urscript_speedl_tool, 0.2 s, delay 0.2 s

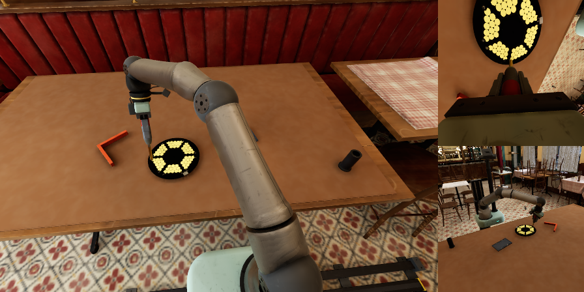R -270 531 505, -1 91 -41, 36 -38 -85, 30. Base. Camera 650, 0 77 64, 100 0 0

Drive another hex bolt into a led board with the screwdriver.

speedl(in_tool([-0.007, 0.018, -0.042, 0.00, 0.00, 0.00]), a=5)
rq_move(255)
set_base([0.000, 0.000, 0.00])
